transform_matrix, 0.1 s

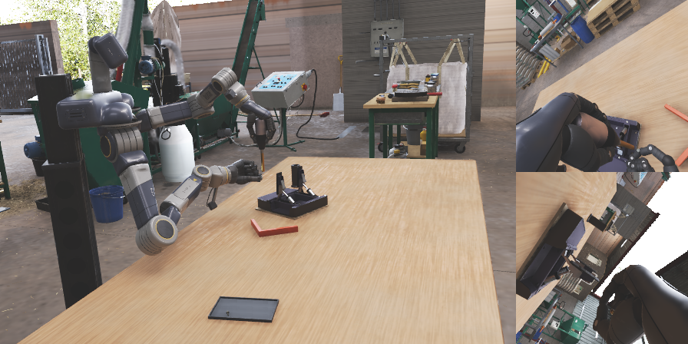R 539 -79 157, 96 -26 -11, 26 97 0, 0, tips 18 41 105, 19 54 108, 7 44 68, -10 42 61, -22 41 54. L 541 -74 292, 1 2 -100, -96 28 -1, 22, tips 14 -26 124, 23 -63 126, 6 -63 125, -10 -43 56, -21 -42 51. Base. Camera 159 -1711 580, 21 95 -23, 97 -23 -6
right matrix: -0.103 0.261 0.960 0.539 0.029 0.965 -0.260 -0.079 -0.994 0.001 -0.107 0.157; gripper: 0.000; thumb: 0.018 0.041 0.105; index: 0.019 0.054 0.108; middle: 0.007 0.044 0.068; ring: -0.010 0.042 0.061; little: -0.022 0.041 0.054
left matrix: -0.275 -0.961 0.014 0.541 -0.961 0.275 0.020 -0.074 -0.023 -0.008 -1.000 0.292; gripper: 0.022; thumb: 0.014 -0.026 0.124; index: 0.023 -0.063 0.126; middle: 0.006 -0.063 0.125; ring: -0.010 -0.043 0.056; little: -0.021 -0.042 0.051
base: 0.000 0.000 0.000

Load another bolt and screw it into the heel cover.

right matrix: -0.104 0.261 0.960 0.539 0.030 0.965 -0.260 -0.079 -0.994 0.002 -0.108 0.157; thumb: 0.018 0.042 0.104; index: 0.019 0.053 0.107; ring: -0.010 0.042 0.060; little: -0.021 0.041 0.054
left matrix: -0.358 -0.934 0.016 0.532 -0.934 0.358 0.010 -0.076 -0.015 -0.011 -1.000 0.291; gripper: 0.007; thumb: 0.016 -0.047 0.118; index: 0.022 -0.053 0.122; middle: 0.006 -0.052 0.120; little: -0.021 -0.041 0.051
